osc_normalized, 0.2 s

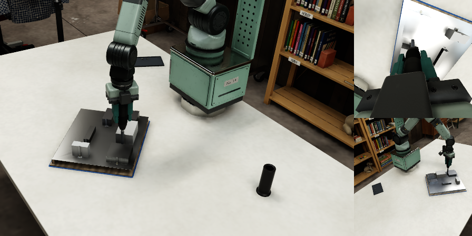R 458 94 921, 0 0 -100, 95 -30 0, 33. Camera 1040 1033 1687, -54 -62 -57, -78 62 7

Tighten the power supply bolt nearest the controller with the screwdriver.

[0.000, 0.000, 0.000, 0.000, 0.000, 0.000, 1.00]
